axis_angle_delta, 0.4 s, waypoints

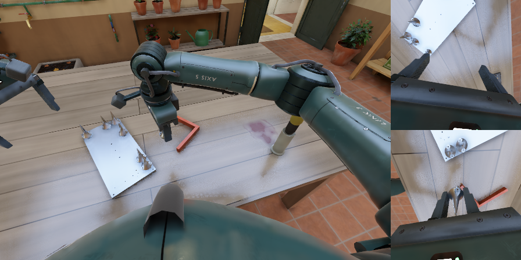R 433 35 139, 0 0 -100, 93 36 0, 32. L 420 323 232, 0 0 -100, -89 45 0, 110. Base. Camera 107 -10 509, 66 -8 -75, -13 -99 0

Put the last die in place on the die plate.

right position: -3.4 8.3 -2.1; rotation: 0.01 0.00 1.00 29.8; gripper: 2.5
left position: 0.0 0.7 0.0
base: 0.0 0.0 0.0
